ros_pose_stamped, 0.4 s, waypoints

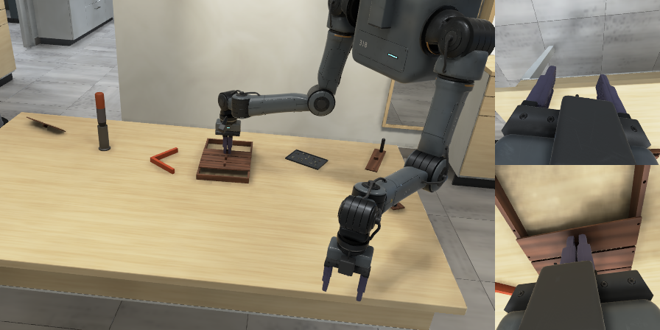R 348 -467 39, -1 0 -100, -88 47 0, 7. L 440 430 128, 0 0 -100, 70 -71 0, 68. Base. Camera 1030 1065 893, -40 -78 -48, -90 42 6
right_pose: {position: {x: 0.3480, y: -0.4671, z: 0.0394}, orientation: {x: 0.513, y: -0.858, z: -0.001, w: 0.003}}
right_gripper: {position: 0.0066}
left_pose: {position: {x: 0.4403, y: 0.4298, z: 0.1277}, orientation: {x: -0.925, y: -0.380, z: 0.000, w: 0.000}}
left_gripper: {position: 0.0681}
base: {forward: 0.0000, left: 0.0000, turn_left: 0.000}

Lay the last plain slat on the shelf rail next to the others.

right_pose: {position: {x: 0.3481, y: -0.4671, z: 0.0403}, orientation: {x: 0.513, y: -0.858, z: -0.001, w: 0.003}}
right_gripper: {position: 0.0206}
